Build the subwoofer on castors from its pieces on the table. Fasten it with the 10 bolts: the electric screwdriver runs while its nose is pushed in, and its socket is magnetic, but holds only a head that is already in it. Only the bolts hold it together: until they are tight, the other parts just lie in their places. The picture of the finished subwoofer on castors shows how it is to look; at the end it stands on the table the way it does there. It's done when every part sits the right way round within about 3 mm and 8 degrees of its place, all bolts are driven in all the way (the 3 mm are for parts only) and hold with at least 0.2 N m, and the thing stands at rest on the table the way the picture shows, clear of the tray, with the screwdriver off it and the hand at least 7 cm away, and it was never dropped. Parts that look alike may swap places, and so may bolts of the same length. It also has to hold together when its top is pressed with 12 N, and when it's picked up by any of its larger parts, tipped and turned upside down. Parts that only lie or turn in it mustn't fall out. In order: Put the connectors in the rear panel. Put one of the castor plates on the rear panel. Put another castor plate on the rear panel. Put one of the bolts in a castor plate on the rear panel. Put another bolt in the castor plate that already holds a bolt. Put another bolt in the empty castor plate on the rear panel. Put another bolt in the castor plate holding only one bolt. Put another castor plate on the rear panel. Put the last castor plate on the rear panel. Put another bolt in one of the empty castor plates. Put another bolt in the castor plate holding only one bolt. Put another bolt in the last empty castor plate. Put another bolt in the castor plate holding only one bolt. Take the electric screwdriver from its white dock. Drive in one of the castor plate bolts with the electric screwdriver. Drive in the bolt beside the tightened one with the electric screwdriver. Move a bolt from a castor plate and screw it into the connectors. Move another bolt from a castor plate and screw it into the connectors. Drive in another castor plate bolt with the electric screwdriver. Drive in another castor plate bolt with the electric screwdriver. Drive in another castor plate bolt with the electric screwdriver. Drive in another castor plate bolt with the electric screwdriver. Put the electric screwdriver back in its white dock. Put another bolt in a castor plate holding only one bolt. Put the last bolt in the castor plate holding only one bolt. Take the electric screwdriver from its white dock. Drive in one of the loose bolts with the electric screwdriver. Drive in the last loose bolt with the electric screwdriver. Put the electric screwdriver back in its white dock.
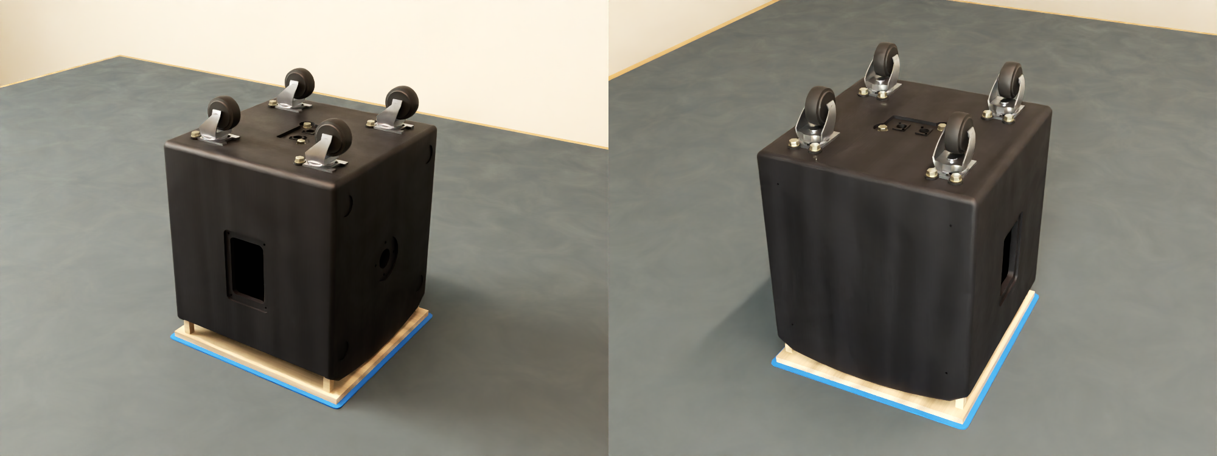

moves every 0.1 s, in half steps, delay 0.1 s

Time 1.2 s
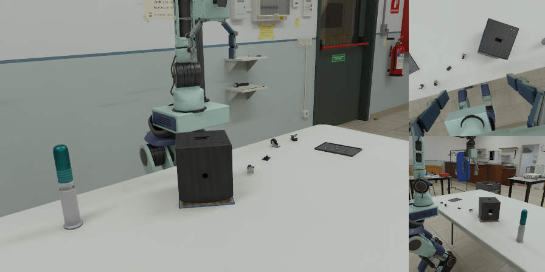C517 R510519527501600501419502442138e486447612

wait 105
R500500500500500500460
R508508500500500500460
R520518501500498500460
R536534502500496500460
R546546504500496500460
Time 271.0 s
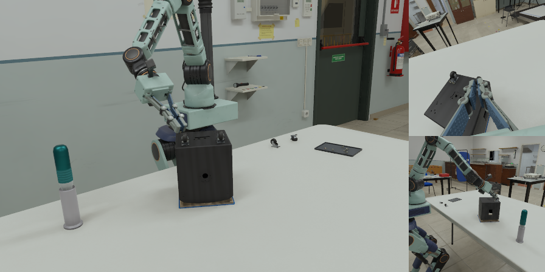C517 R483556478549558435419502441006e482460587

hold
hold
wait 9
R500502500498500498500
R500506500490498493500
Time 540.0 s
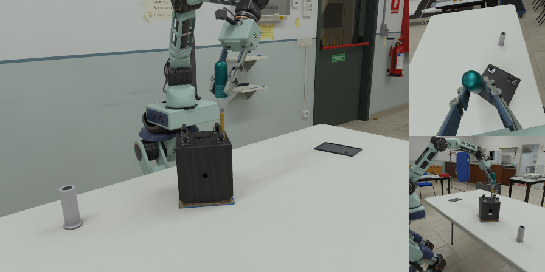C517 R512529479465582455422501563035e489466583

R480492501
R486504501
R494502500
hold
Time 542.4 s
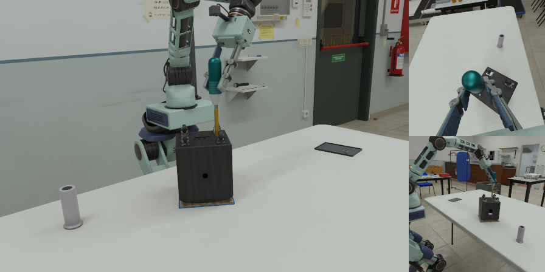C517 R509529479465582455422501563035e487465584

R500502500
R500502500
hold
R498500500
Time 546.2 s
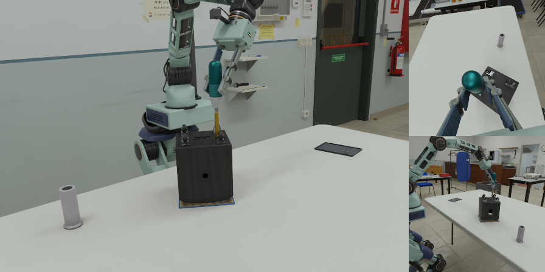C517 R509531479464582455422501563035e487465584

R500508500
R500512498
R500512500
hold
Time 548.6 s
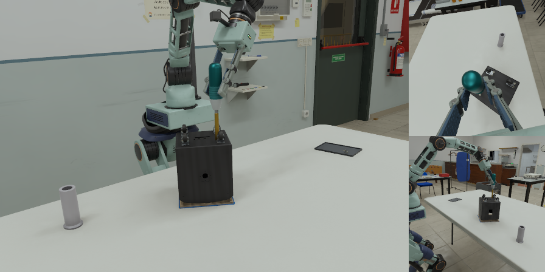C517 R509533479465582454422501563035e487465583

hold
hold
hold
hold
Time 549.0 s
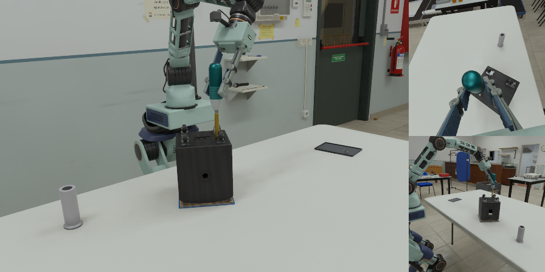C517 R509533479464581454422501563035e487465584

hold
hold
hold
hold
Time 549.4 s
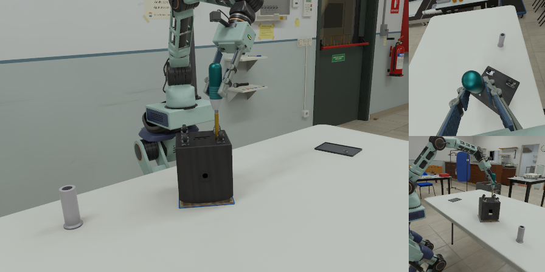C517 R509533479464581454422501563035e487465584

hold
hold
hold
hold
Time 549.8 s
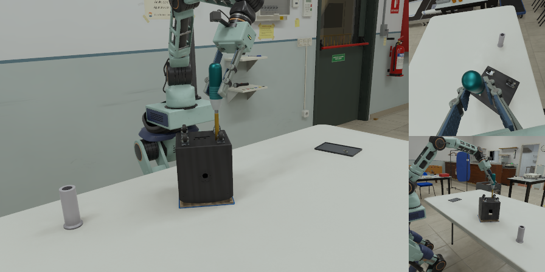C517 R509533479464581454422501563035e487465584

hold
hold
hold
hold
hold
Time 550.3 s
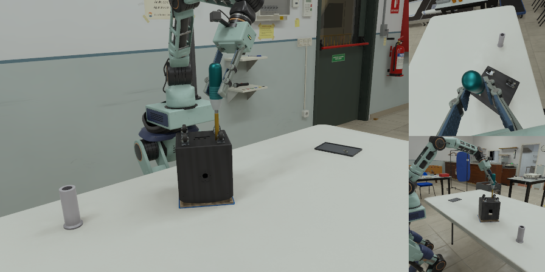C517 R509533479464581454422501563035e487465584

hold
hold
hold
hold
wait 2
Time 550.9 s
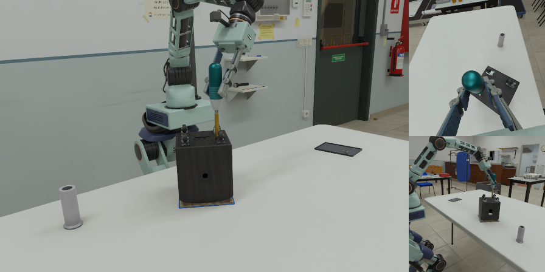C517 R509533479464581454422501563035e487465584

hold
hold
hold
hold
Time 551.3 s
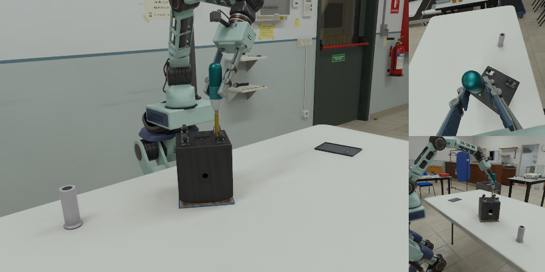C517 R509533479464581454422501563035e487465584

hold
hold
hold
hold
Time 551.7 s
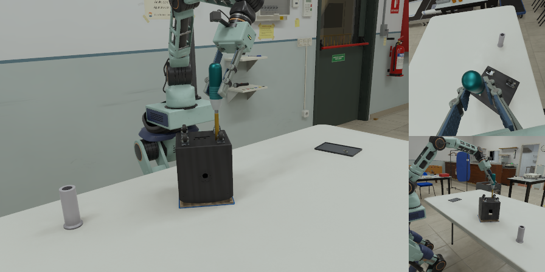C517 R509533479464581454422501563035e487465584

hold
hold
hold
hold
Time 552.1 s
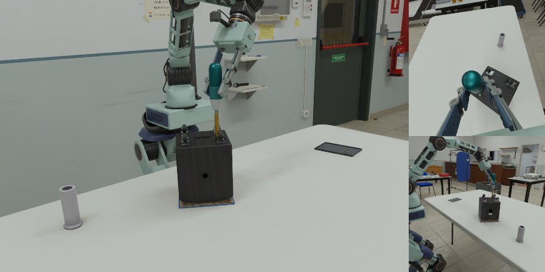C517 R509533479464581454422501563035e487465584

hold
hold
hold
hold
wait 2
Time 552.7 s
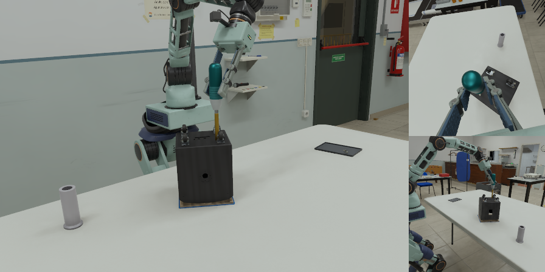C517 R509533479464581454422501563035e487465584

hold
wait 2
R502500500
R502482500
R501468516
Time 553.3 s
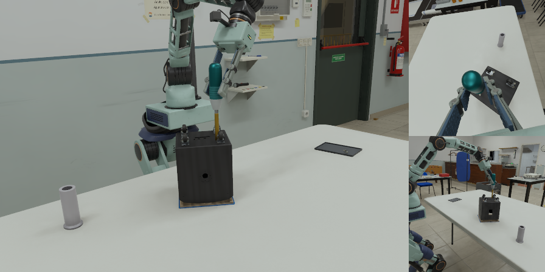C517 R509532479464581454422501563035e487465584

R498456542
R493458564
R492468573
R494474574
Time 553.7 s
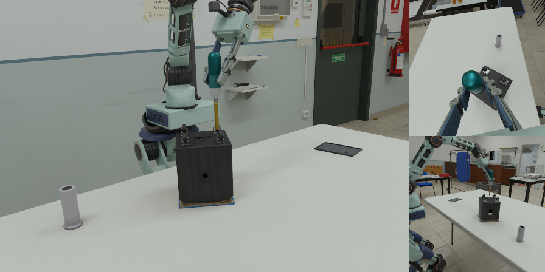C517 R508524489465582454422502563035e484458595

R496478576
R495494560
R496522532
R498538506
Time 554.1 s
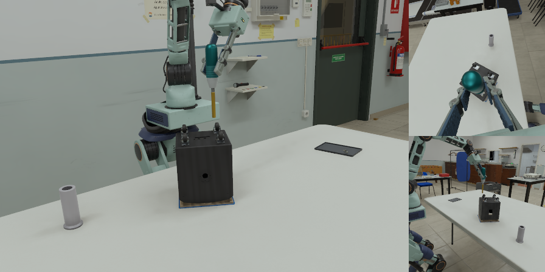C517 R507521502465582454422502562035e482453605

R500536496
R500520496
R500508498
hold
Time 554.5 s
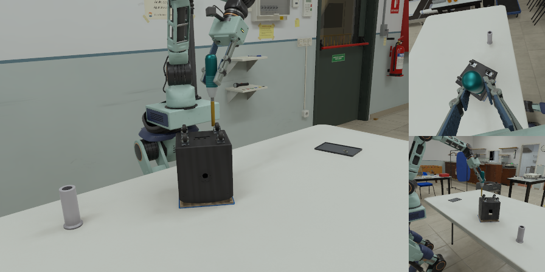C517 R507529503465582455422502563035e483453604

R500498502
hold
hold
hold
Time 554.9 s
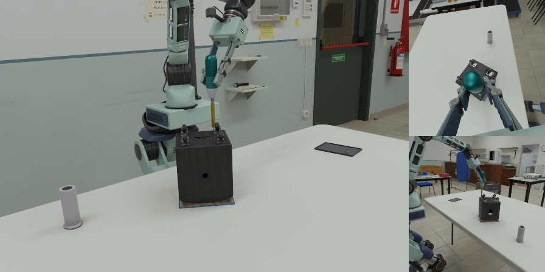C517 R507529503465582455422502563035e482453604

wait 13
R500502502
R502504502
R502504500
R502504500
R500504500
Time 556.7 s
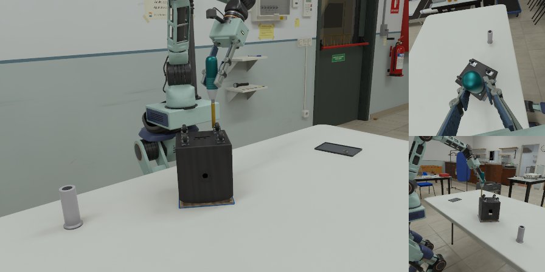C517 R507530503465582455422502563035e483454604

hold
R498500500
R496500498
R498500496
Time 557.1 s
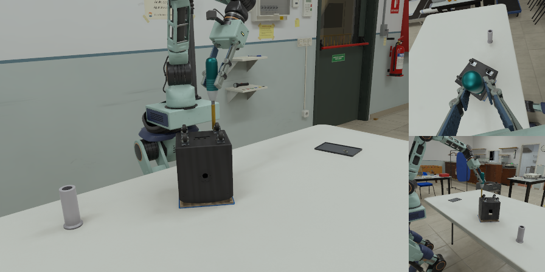C517 R507531503465582455422502563035e483454604

R500500496
R502498496500500502500
R502498498
R504498500
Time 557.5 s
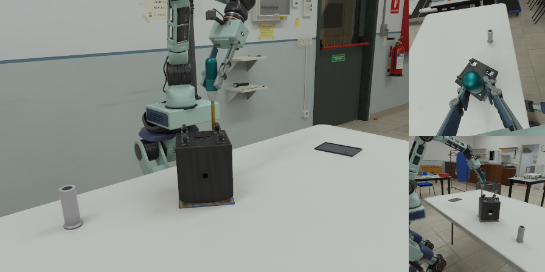C517 R507531502465582455422501563035e483454603

R504498502
R504498502
hold
R502498502
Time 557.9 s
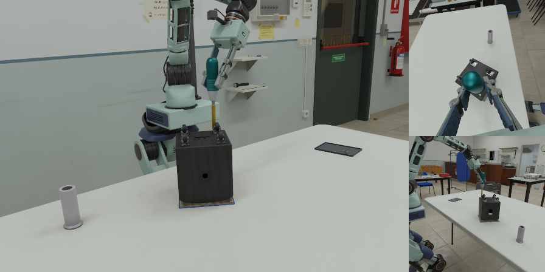C517 R508531502464582455422501563035e483454603

R500498504
R498498504
R496498502
R496498498
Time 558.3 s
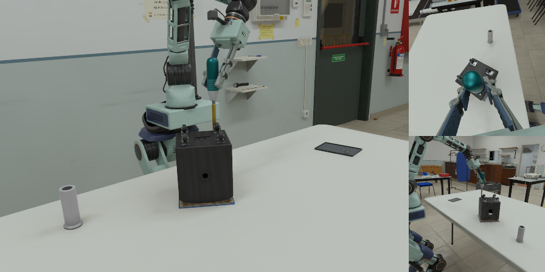C517 R508531503465582455422501563035e483454603

R498500496
R502500496
R502500498
R502500500
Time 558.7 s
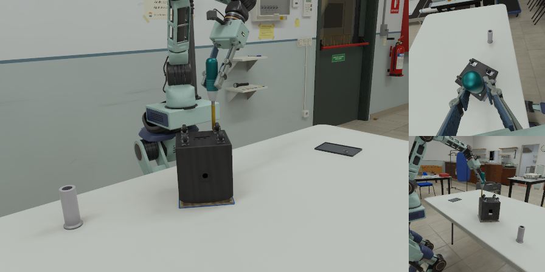C517 R507531502465582455422501563035e483454602

R502500502
R500502502
hold
R500504500
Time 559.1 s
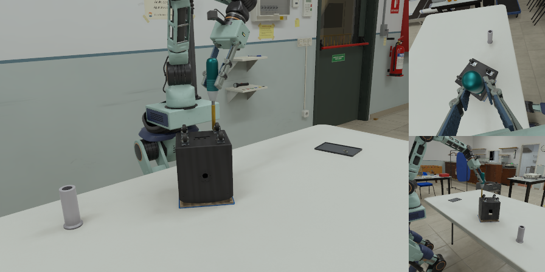C517 R507531502464582455422501563035e483454603

hold
hold
hold
hold
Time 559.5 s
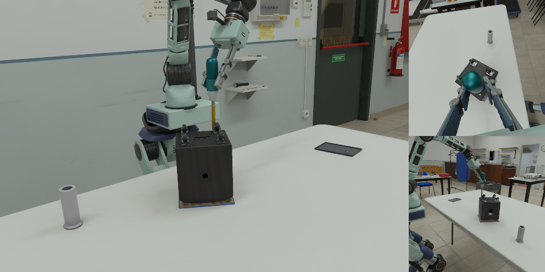C517 R507531502464582455422501563035e483454603

hold
hold
hold
hold
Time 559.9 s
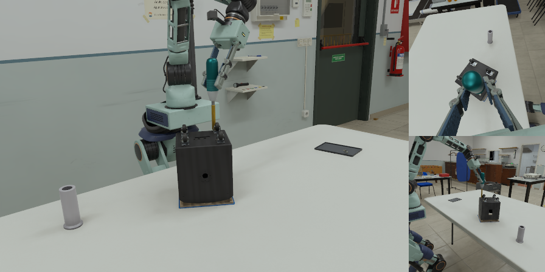C517 R507531502464582455422501563035e483454603

hold
R500500498
R502498498
R502496500
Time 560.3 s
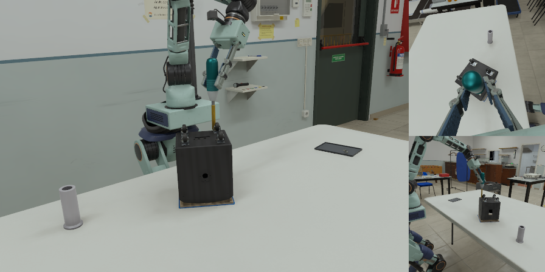C517 R507531502464582455422501563035e483454603

R502494500
R500492500
hold
R500494500
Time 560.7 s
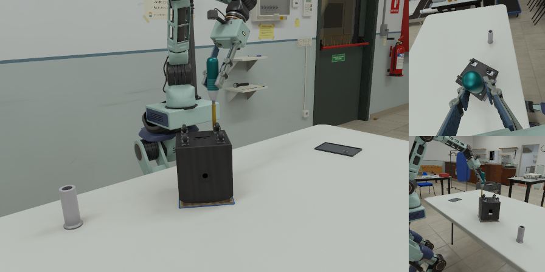C517 R508530502465582455422501563035e483454603

hold
R500496502
R500494502
hold
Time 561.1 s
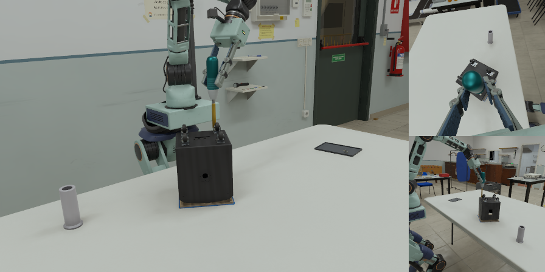C517 R507530502465582455422501563035e483454603

R500496500
R500496500
hold
hold
